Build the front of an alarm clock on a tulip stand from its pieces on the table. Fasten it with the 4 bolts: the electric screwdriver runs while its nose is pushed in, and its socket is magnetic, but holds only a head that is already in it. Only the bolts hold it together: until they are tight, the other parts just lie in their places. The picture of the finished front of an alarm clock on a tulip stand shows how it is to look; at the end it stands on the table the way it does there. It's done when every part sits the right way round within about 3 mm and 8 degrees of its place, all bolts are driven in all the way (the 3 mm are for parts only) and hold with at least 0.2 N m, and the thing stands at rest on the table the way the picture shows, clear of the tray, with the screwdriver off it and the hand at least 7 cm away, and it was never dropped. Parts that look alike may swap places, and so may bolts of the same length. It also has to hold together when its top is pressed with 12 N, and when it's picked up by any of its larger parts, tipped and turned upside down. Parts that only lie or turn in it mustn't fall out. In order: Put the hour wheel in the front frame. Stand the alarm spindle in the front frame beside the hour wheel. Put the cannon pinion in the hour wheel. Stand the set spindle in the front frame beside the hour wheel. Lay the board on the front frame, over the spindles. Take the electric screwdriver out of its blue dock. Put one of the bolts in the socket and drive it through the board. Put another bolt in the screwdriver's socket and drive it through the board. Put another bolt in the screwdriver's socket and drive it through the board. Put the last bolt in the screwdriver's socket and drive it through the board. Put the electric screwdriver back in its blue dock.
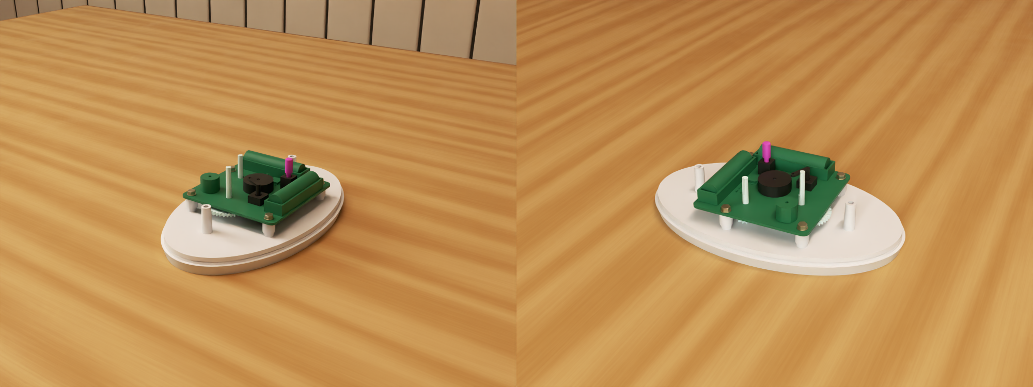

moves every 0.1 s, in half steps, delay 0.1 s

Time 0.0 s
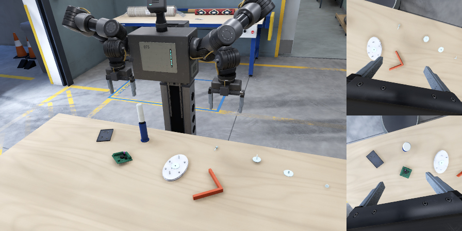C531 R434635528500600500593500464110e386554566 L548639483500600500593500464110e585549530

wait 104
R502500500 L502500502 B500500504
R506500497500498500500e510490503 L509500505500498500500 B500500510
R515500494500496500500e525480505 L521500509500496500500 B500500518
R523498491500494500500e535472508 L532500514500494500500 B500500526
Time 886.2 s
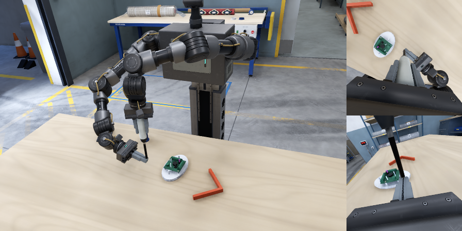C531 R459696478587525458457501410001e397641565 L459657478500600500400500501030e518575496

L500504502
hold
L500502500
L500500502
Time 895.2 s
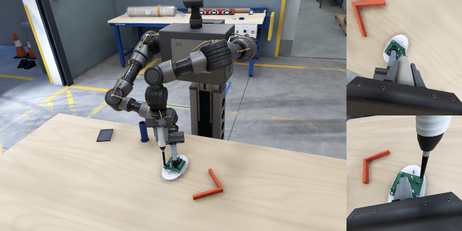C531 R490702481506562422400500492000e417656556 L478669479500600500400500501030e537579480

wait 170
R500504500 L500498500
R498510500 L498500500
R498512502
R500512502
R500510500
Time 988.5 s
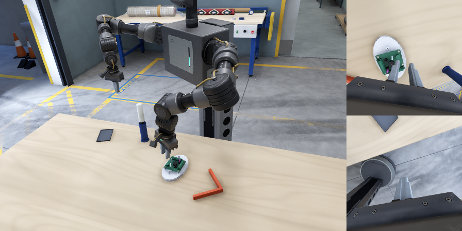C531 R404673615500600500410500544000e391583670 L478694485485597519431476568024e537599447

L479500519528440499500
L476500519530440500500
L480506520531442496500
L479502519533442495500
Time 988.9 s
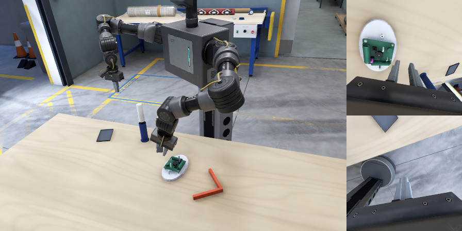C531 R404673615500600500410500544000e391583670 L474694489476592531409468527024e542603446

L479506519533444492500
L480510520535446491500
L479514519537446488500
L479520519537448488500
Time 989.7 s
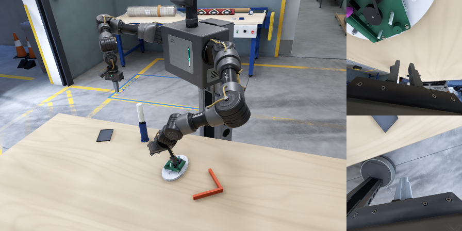C531 R404673615500600500410500544000e391583670 L465702496460576551416493446024e547619447

L488524508519480494500
L496522504509490498500
L499516501
L499508501
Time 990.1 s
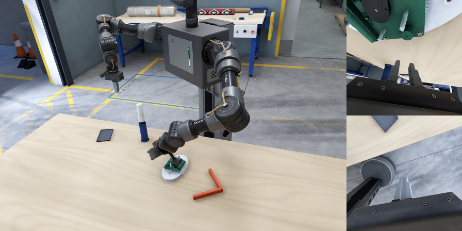C531 R404673615500600500410500544000e391583670 L464706497458573553422500437024e547623448

L500502500500500500500
hold
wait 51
L500498500
L500484500
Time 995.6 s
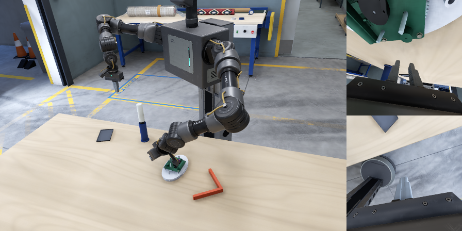C531 R404673615500600500410500544000e391583670 L464706497458573553422500437024e547623448

L503466500499500499500e503474495
L509452498492500494500
L514444495484500488500
L523446493473500476500
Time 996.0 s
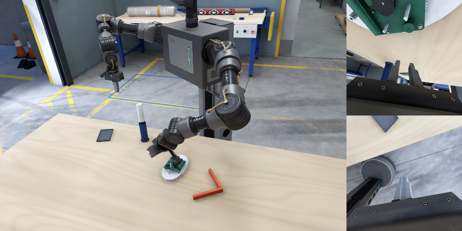C531 R404673615500600500410500544000e391582670 L465699497459576551422500437024e547616447

L533446489462500467500
L542448484453502462500
L546450480450502459500e407410513
Re501500501 L542454478453500462500
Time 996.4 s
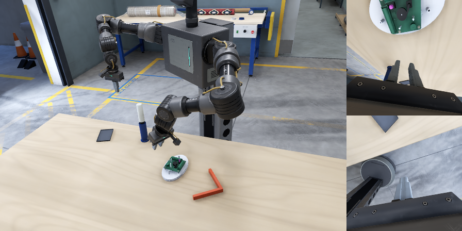C531 R404673615500600500410500544000e390582670 L472688494479594527422500437024e535601447

L535460482459500467500e406428530
L526474487470500476500
L513478491481500485500e452456521
hold
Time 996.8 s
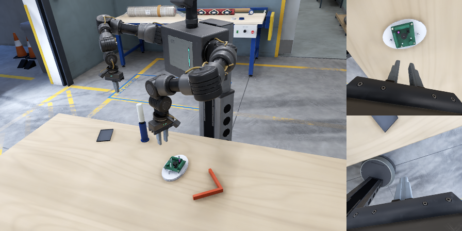C531 R403673615500600500410500544000e391583670 L478681491498600502422499437024e521589452

hold
hold
hold
hold
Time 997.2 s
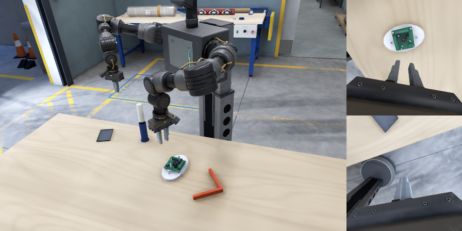C531 R404673615500600500410500544000e391583670 L479680491500600500422500437024e520588452

hold
hold
L501500499
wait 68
L499486501e496478504
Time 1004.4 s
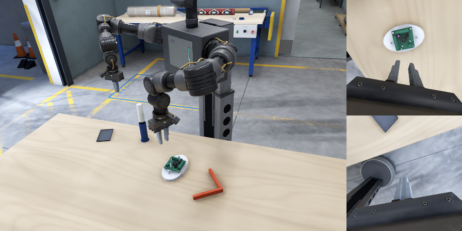C531 R404673615500600500410500544000e391583670 L479680491500600500422500437024e520588452

L497468500e497454508
L493450498
L492440497
L490430495e511444512
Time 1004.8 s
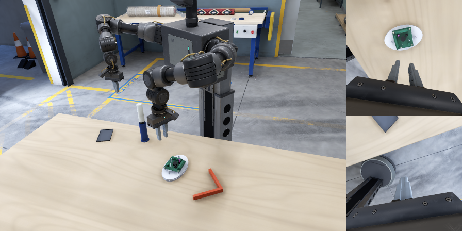C531 R404673615501600500410500544000e390582670 L478671490500600500422500437024e521579454

L492430497e512428519
L493436498
L493446498
L495464497e505470509
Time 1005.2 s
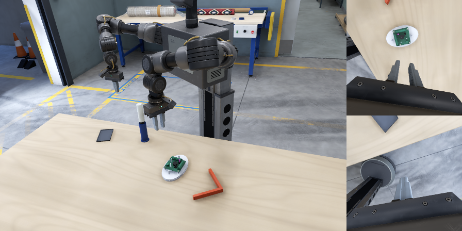C531 R404673615500600500410500544000e391583670 L476658490500600500422500437024e523568457

L497480497
L499492499
hold
hold
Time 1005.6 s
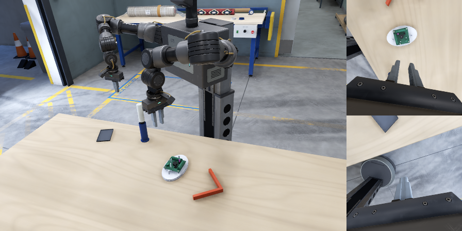C531 R404673615500600500410500544000e391582670 L476655489500600500422500437024e524565457

hold
hold
hold
hold
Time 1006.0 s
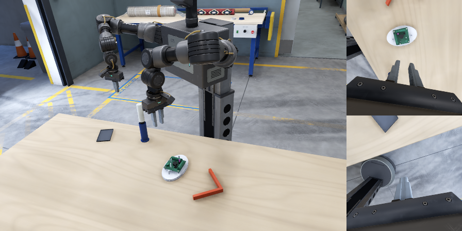C531 R404673615500600500410500544000e391582670 L476655489500600500422500437024e524565457

hold
hold
hold
hold
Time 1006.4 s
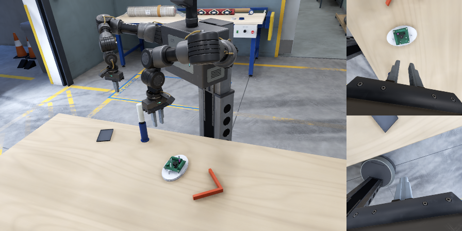C531 R404673615500600500410500544000e391582670 L476655489500600500422500437024e524565457

done
